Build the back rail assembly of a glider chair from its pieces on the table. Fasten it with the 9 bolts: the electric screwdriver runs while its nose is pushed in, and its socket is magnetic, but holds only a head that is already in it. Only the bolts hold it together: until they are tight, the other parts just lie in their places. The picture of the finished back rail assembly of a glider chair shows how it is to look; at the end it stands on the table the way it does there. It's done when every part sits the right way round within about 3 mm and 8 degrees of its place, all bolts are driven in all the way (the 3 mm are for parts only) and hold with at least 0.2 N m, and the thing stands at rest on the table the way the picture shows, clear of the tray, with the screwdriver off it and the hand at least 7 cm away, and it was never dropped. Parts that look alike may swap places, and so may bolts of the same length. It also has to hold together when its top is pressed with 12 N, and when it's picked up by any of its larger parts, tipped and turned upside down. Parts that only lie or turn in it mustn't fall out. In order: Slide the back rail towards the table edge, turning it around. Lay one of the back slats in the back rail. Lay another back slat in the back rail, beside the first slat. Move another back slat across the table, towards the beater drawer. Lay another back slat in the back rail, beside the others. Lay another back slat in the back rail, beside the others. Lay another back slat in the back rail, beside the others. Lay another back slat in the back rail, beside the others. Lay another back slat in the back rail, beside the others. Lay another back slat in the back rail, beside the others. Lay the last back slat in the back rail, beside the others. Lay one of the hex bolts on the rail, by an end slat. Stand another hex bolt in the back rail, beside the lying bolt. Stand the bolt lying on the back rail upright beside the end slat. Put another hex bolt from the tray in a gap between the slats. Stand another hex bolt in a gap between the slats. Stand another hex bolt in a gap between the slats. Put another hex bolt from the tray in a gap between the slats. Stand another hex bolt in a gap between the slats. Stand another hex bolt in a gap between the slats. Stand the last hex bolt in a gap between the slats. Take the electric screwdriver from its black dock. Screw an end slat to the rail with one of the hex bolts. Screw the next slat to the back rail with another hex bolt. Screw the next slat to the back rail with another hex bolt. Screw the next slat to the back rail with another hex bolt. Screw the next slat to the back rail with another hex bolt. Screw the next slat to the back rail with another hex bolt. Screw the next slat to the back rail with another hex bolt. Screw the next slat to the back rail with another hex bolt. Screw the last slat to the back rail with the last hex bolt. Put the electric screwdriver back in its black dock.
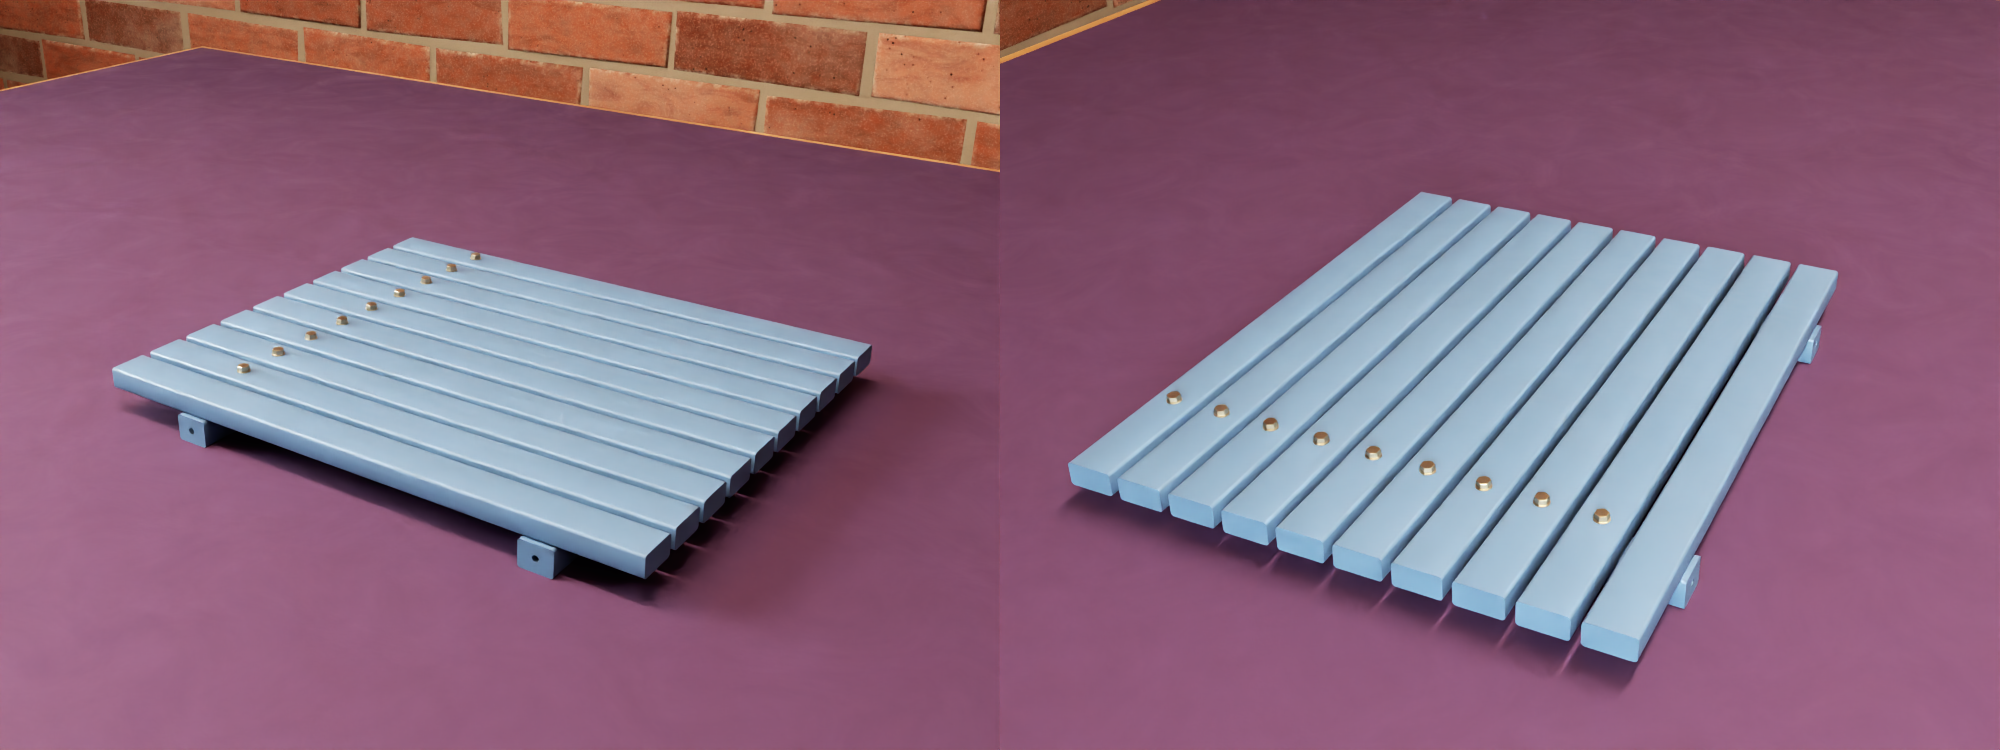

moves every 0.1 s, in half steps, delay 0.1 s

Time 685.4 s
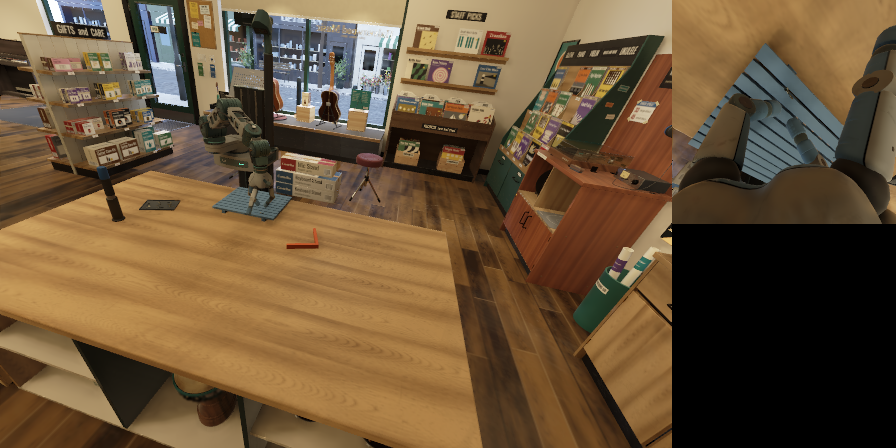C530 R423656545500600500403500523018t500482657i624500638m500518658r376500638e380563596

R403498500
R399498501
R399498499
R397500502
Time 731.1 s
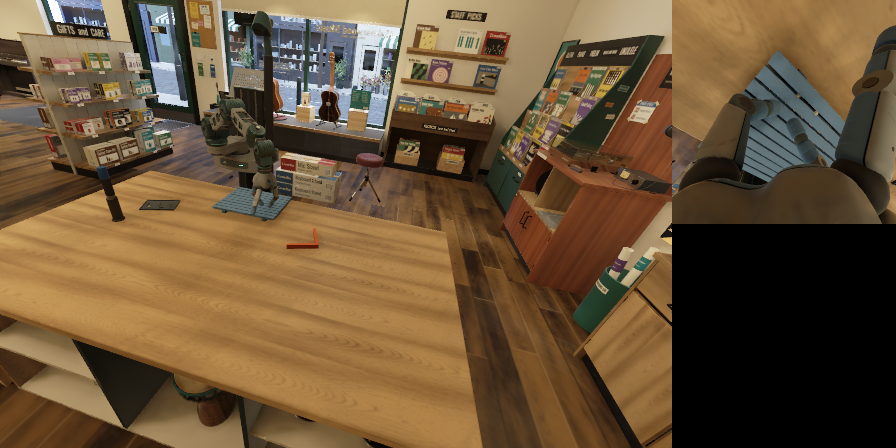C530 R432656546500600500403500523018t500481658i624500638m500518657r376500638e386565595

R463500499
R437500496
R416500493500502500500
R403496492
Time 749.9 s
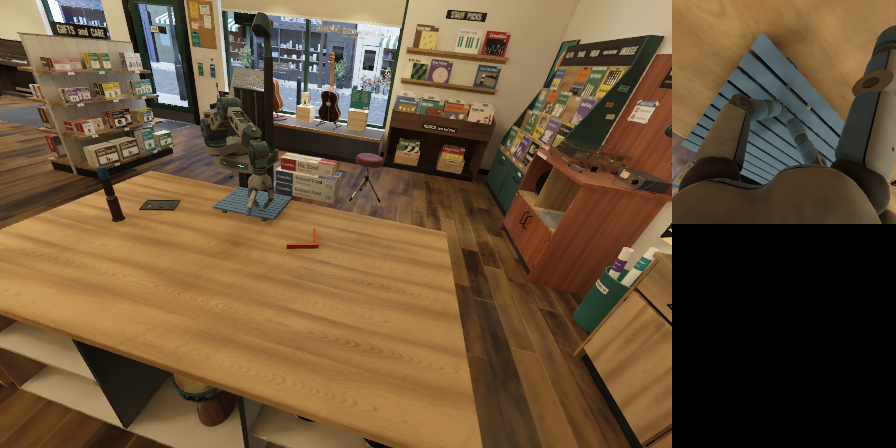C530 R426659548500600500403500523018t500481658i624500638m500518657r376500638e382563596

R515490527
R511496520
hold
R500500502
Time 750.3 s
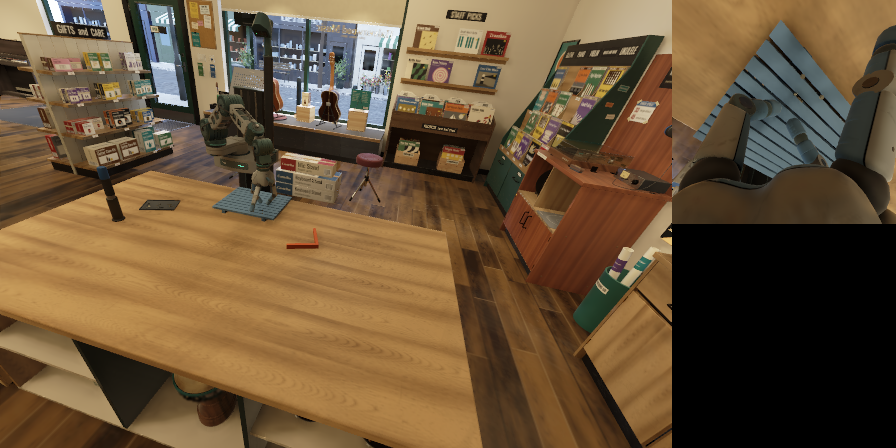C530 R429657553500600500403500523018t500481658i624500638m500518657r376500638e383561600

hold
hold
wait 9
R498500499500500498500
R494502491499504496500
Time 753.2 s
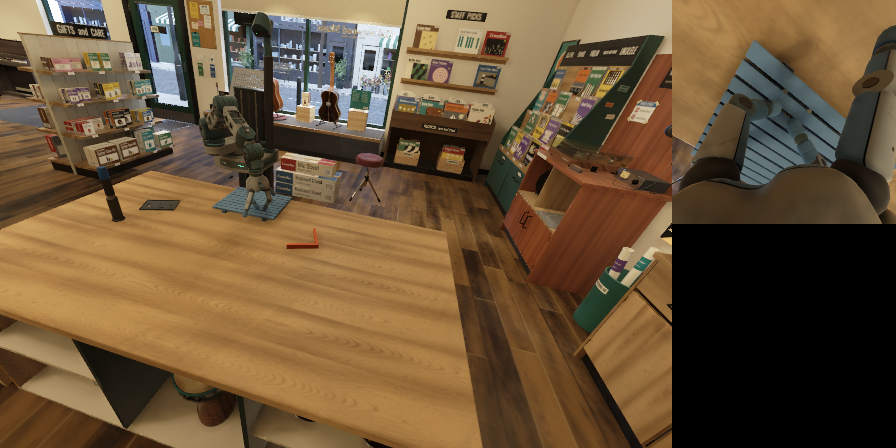C530 R426662547509600497406510533018t500481658i624500638m500518657r376500638e378563596

hold
hold
Rm500501501
hold
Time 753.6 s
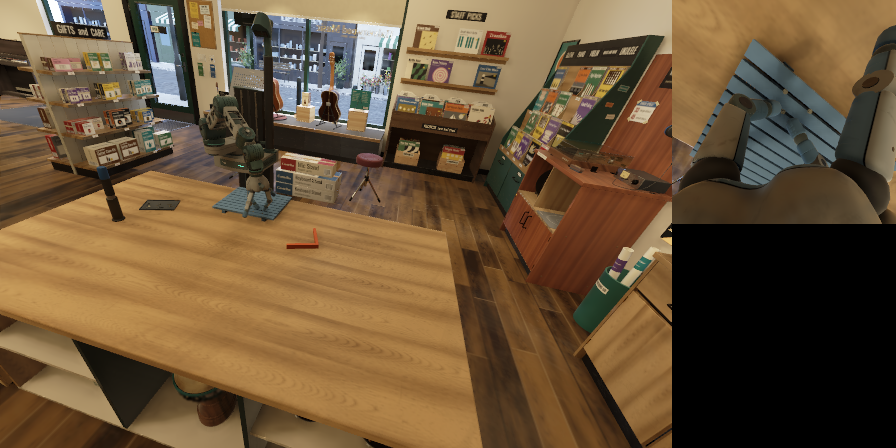C530 R426662547509600497406510533017t500481658i624500638m500518657r376500638e378563596

hold
Rm500502501
hold
Rt500505500m500496501
hold
Rt500506500m500495500
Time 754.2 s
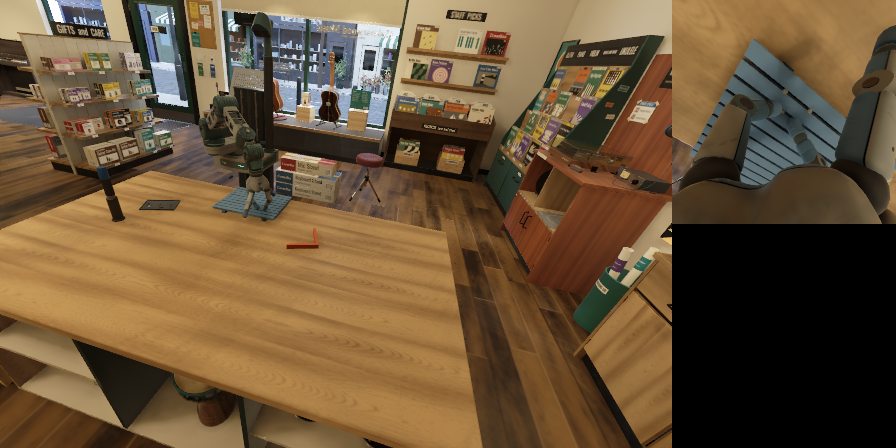C530 R426662547509600497406510533013t500484658i624500638m500516657r376500638e378563596

Rt500503498m500496498r501500501
Rt500506497i497500502m500492496r505500504
R500502500t500501500i500500499m500500501r500500499
Rt500499502i501500499r499500499
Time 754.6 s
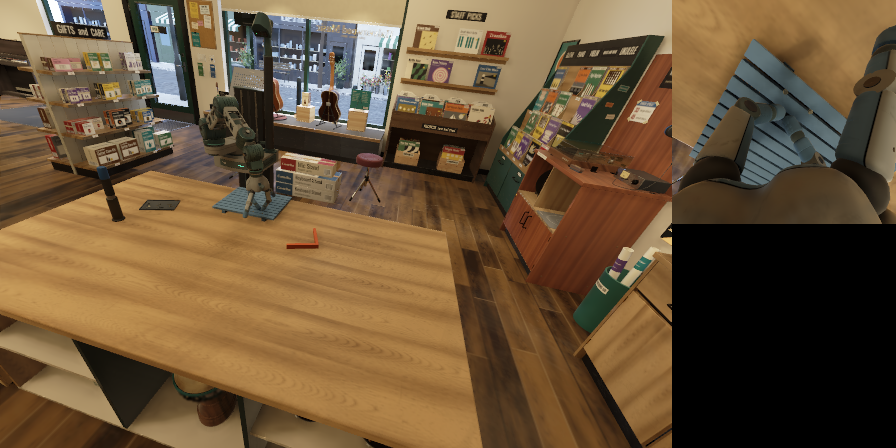C530 R426663547509600497406510533000t500490656i622500639m500509655r379500640e378563596

Rm500503502
hold
Rm500503501
hold
Rm500504502
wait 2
Rm500504502
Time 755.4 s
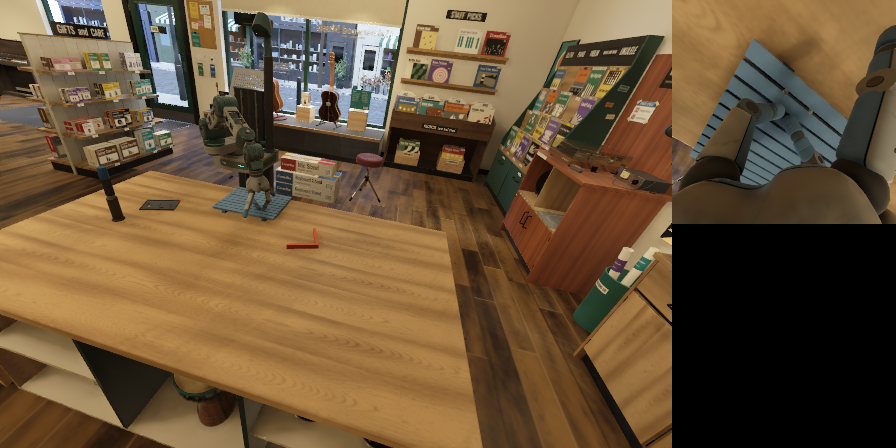C530 R426662547509600497406510533004t500488658i624500638m500511657r376500638e378563596

Rt500493499m500511502
Rm500513502
Rt500495500m500513502
Rm500511502
hold
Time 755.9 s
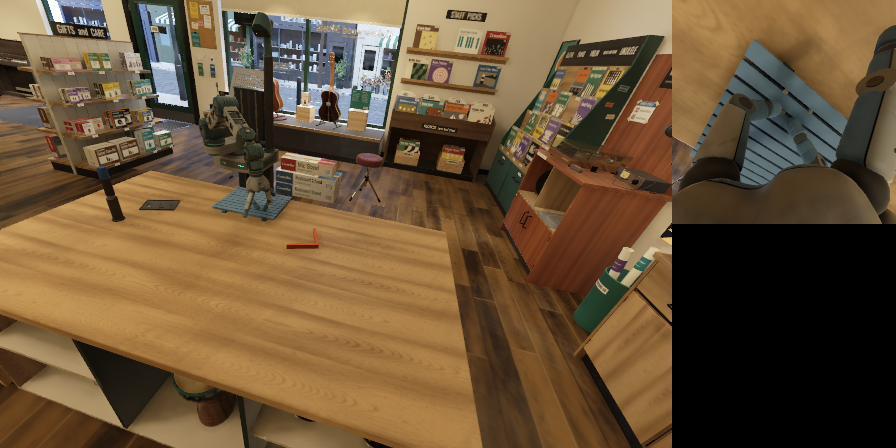C530 R426662547509600497406510533018t500482657i624500638m500518657r376500638e378563596

hold
hold
R500498500m500506503
R500494500m500505503
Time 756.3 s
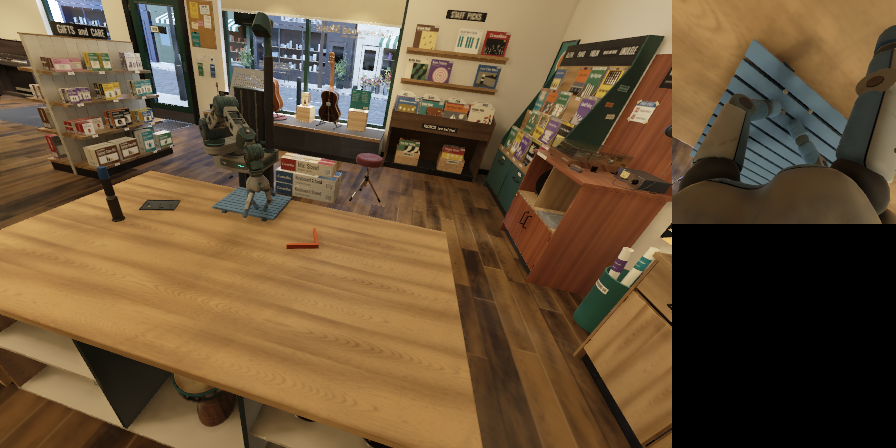C530 R426662547509600497406510533021t500481658i624500638m500521657r376500638e378563596

R503486505500500502500
R507480513501500506500m500501502
R516478521502500510500m500495499
R519482524503500512500m500494498
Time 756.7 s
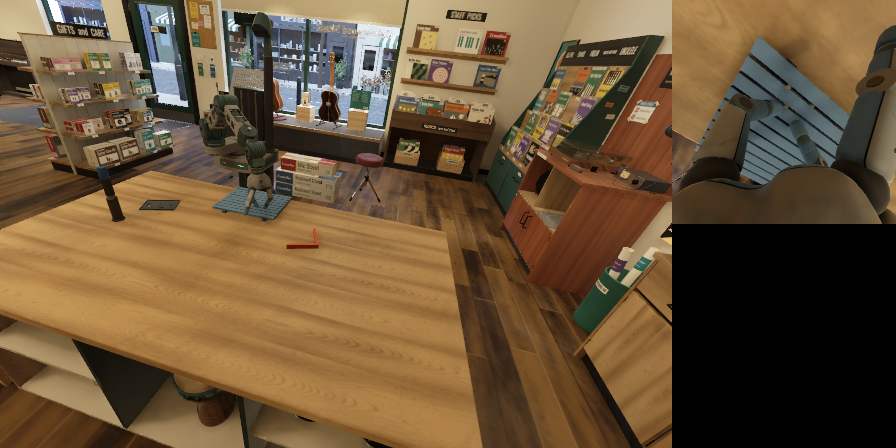C530 R427659548507600498406507533025t500482658i624500638m500525660r376500638e379561597

R516486523502500510500m500495498
R510490516502500508500m500497499
hold
hold
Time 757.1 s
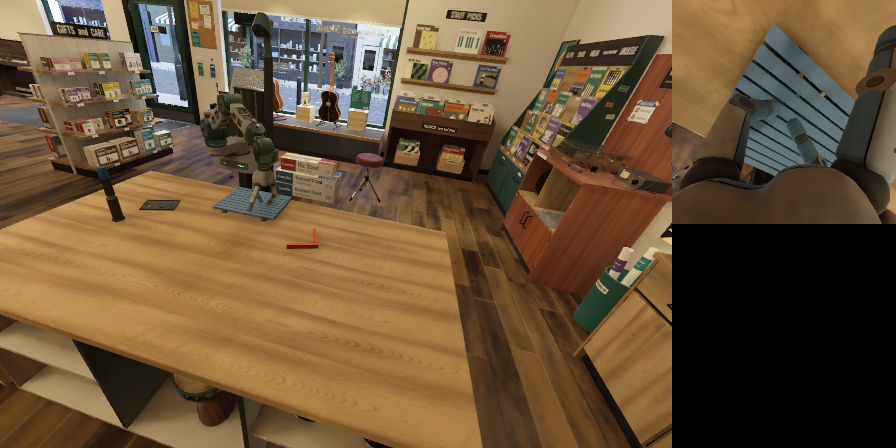C530 R430656553500600500406500533019t500482658i624500638m500519658r376500638e384560599

hold
hold
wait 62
R496500501
R483500498500498500500e486504502
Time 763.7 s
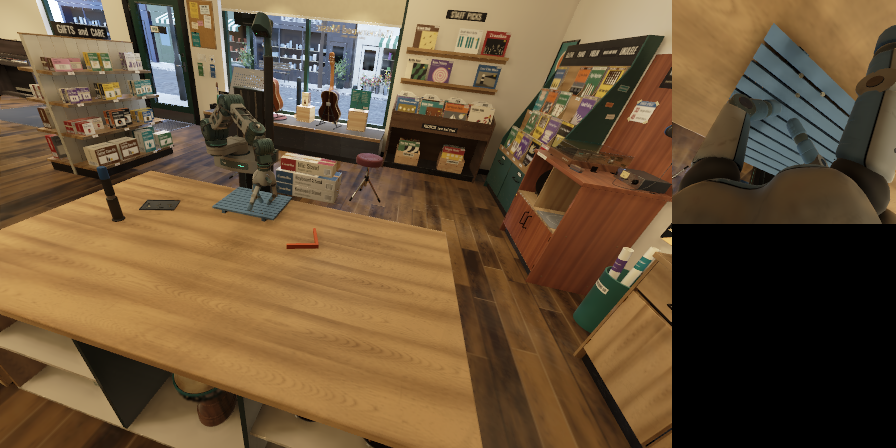C530 R430657553500600500406500533018t500482658i624500638m500519658r376500638e384560599

R468500496
R442498492500496500500
R423496491500494500500
R406496489500492500500
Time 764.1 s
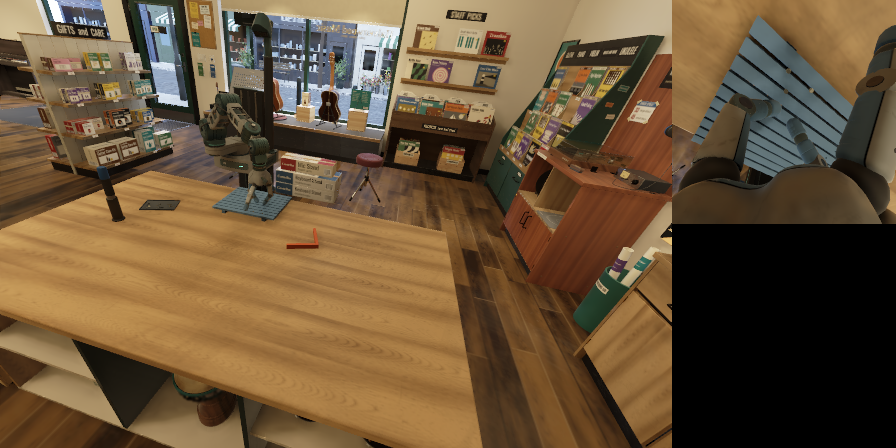C530 R423656552500600500405500531018t500482658i624500638m500519658r376500638e379560600

R402496488500492500500
R401496490502492500500
R401498494502492500500
R400500497500492500500
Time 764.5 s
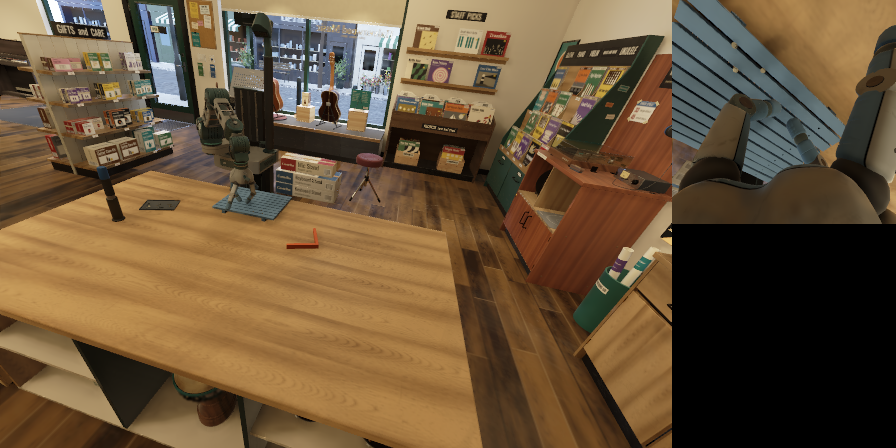C530 R400656549500600500403500525018t500482658i624500638m500519658r376500638e362555602

R401502499500492502500
R399500499500494502500
R399500499500494500500e440494515
R398500504500492500500
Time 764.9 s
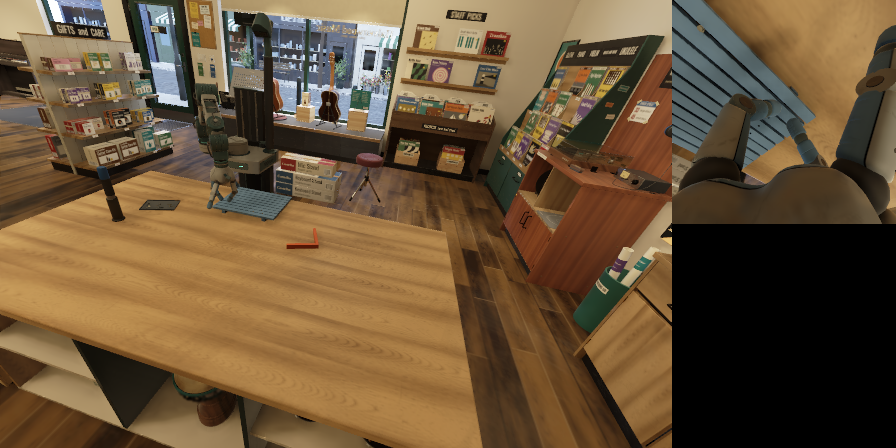C530 R378656549500600500402500519018t500482658i624500638m500519658r376500638e350552605

R396502506500492500500
R400502505500492500500
R401500507500492502500
R401500509500494502500
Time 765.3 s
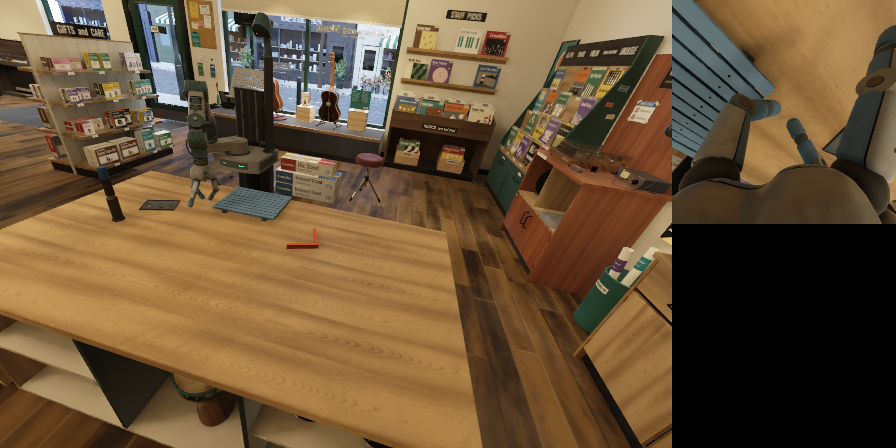C530 R356656550500600499401501513018t500482658i624500638m500519658r376500638e338550609

R402500511500494500500
R401498515500492500500
R400496519500492500500e449500526
R404500520500492500500
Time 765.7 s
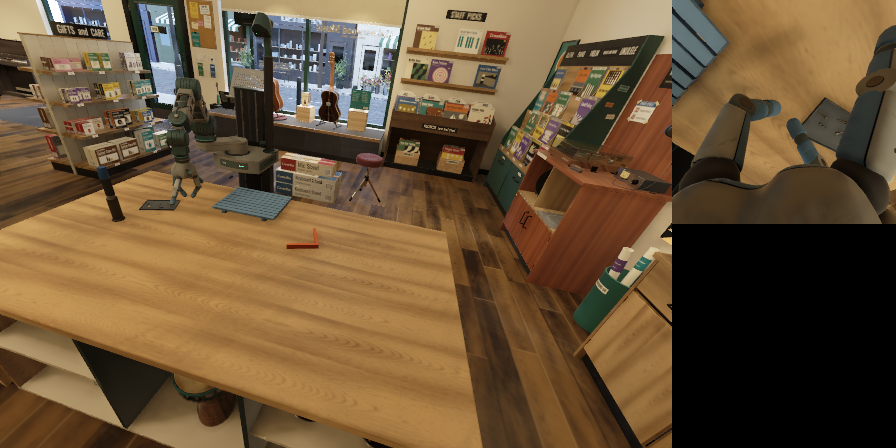C530 R338656553500600500400500508018t500482658i624500638m500519658r376500638e330549612

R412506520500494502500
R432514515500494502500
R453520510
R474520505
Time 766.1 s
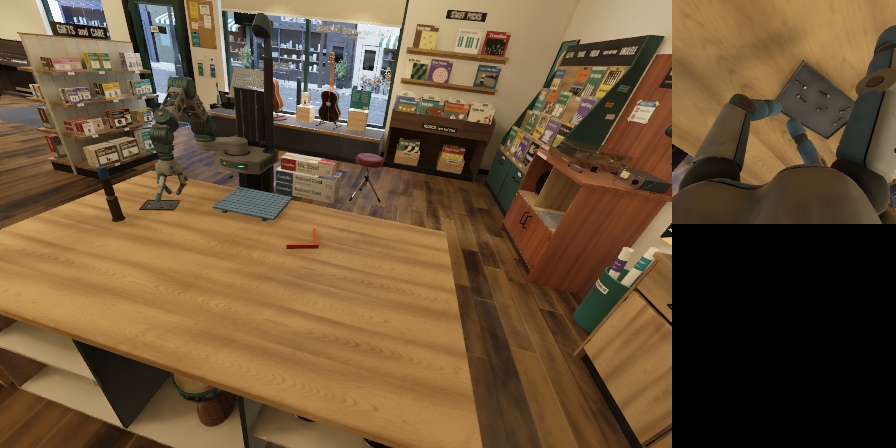C530 R319657557500600500400500502018t500482658i624500638m500519658r376500638e321550615

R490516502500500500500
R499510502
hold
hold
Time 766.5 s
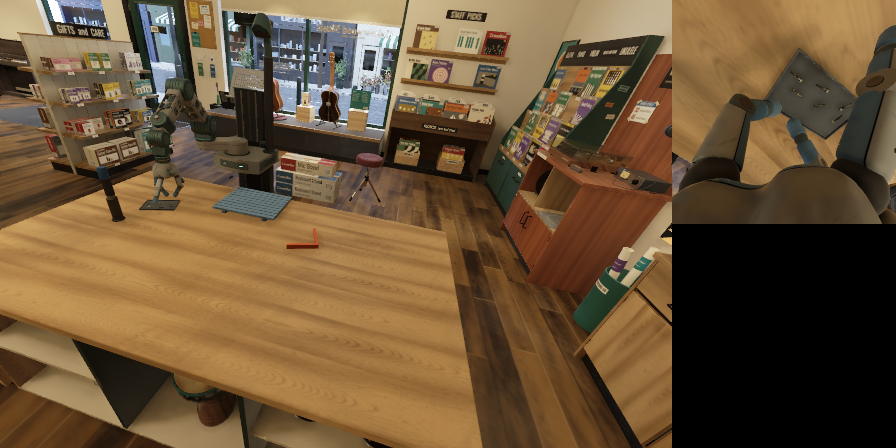C530 R316661557500600500400500502018t500482658i624500638m500519658r376500638e319551615

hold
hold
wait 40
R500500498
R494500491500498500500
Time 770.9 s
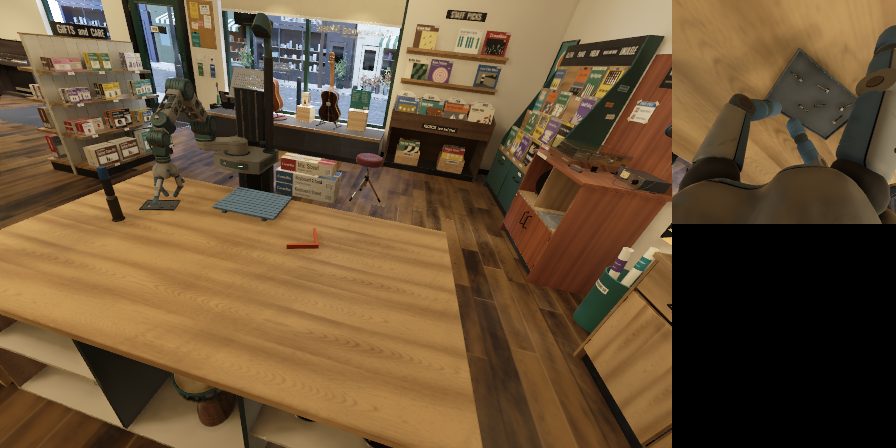C530 R316661557500600500400500502018t500482658i624500638m500519658r376500638e320551614

R489500482500496500500
R483500473500494500500
R480500470500494500500
R481500474500494500500
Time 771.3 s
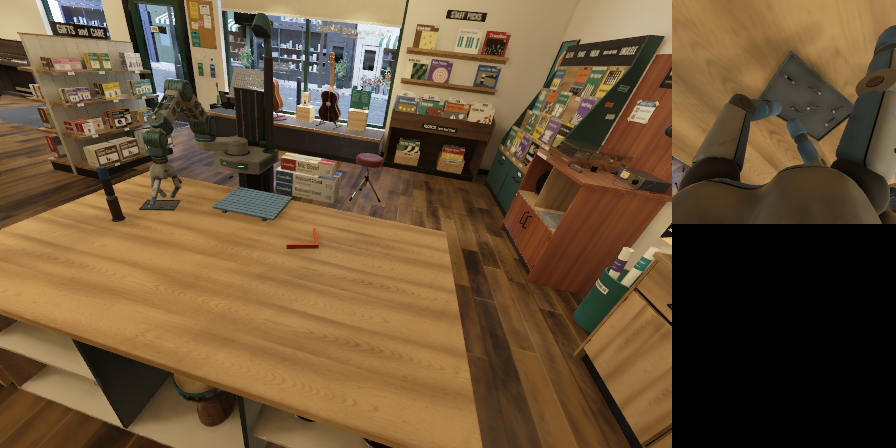C530 R314661554500600500400500499018t500482658i624500638m500519658r376500638e319553612

R484500479
R491500488500498500500
hold
hold
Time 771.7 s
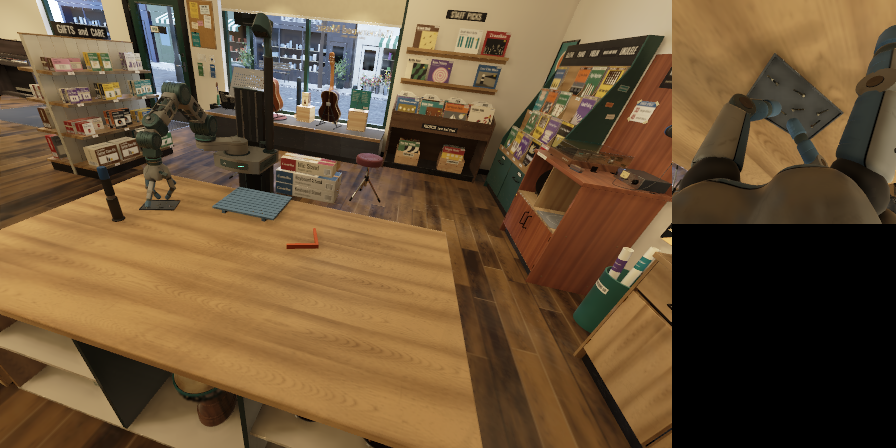C530 R310661550500600500400500496018t500482658i624500638m500519658r376500638e317555609

hold
hold
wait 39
R500502494499494502500
R501508487499484504500
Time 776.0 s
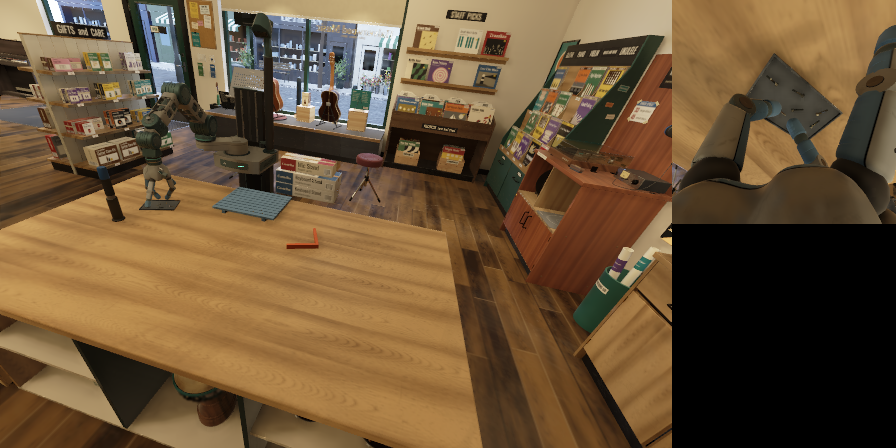C530 R310661549500600500400500494018t500482658i624500638m500519658r376500638e318555609

R502514477498472509500
R504518468497462513500
R503518470497466513500
R501518481498478509500
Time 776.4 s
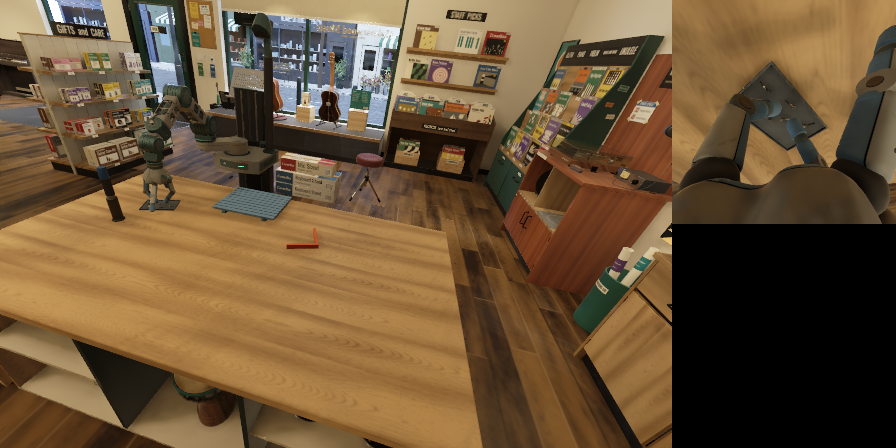C530 R311664544494600498404493474018t500482658i624500638m500519658r376500638e320558605

R500516492499490504500e502516493
R501512496
R500508500
R500504500500500500500
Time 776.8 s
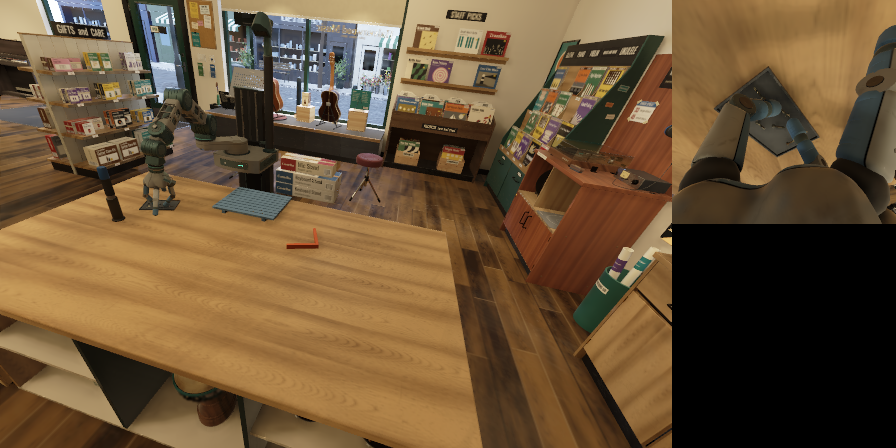C530 R311667542491600497406490467018t500482658i624500638m500519658r376500638e322561603

hold
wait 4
R500502500
R500504500
R500504500
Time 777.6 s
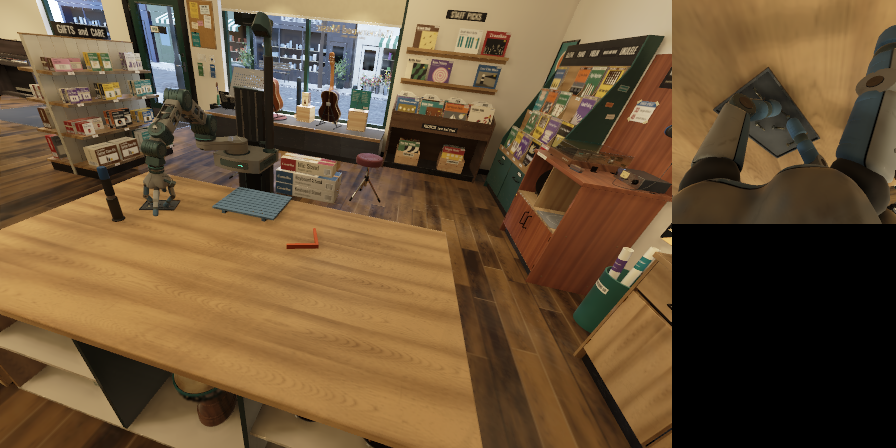C530 R311668542491600497406490467018t500482658i624500638m500519658r376500638e321561603

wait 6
Rt500499500
Rt500505500m500494500
hold
Rt500505500
Rt500502499i499500501m500495498
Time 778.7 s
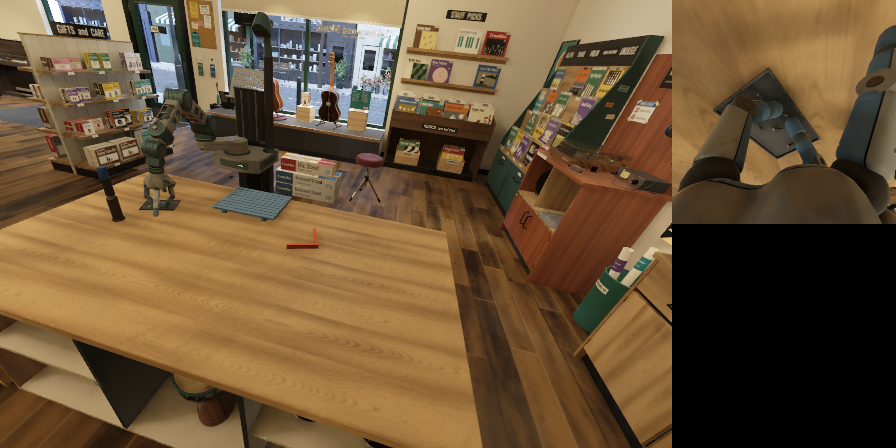C530 R311668542491600497406490467009t500486658i624500638m500514658r376500638e321561603

Rt500504497i495500504m500492495r504500504
Rt500503498i493500506r507500506
Rt500504498i493500506m500493497
Rt500505498i493500505m500494497r507500505
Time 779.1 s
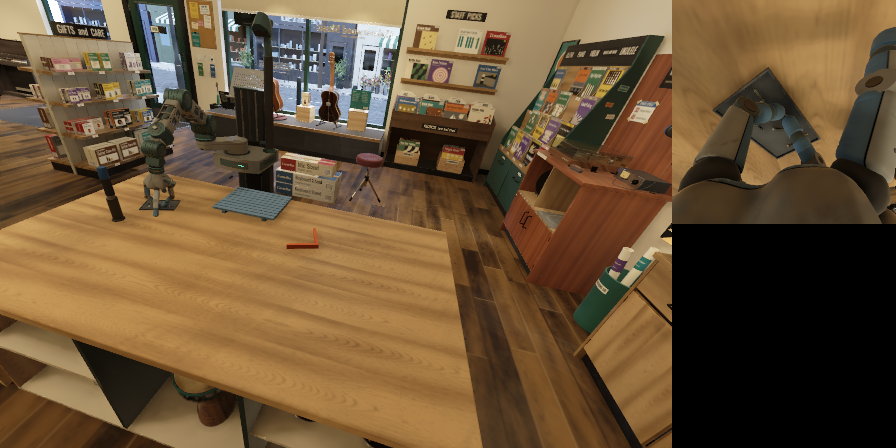C530 R311668542491600497406490467003t500488656i619500642m500510655r381500642e321561603

Ri493500505m500492497r507500505
Rt500506497i493500505m500491495r507500505
Rt500507497i493500505m500490495r507500505
Ri493500505r507500505
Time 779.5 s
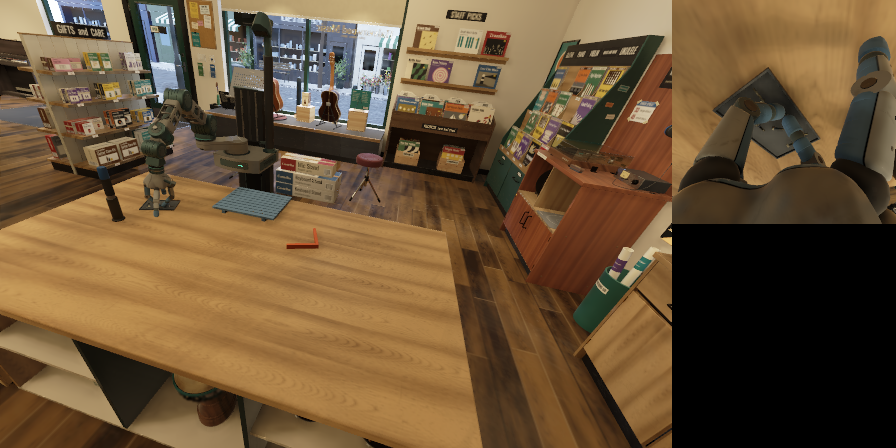C530 R311668542491600497406490467002t500488656i611500648m500510656r389500648e322561603

Ri493500504m500491495r507500504
Rt500506497i493500504m500492496r506500504
Rt500505497m500493496r505500502
Ri495500503m500494497r504500502
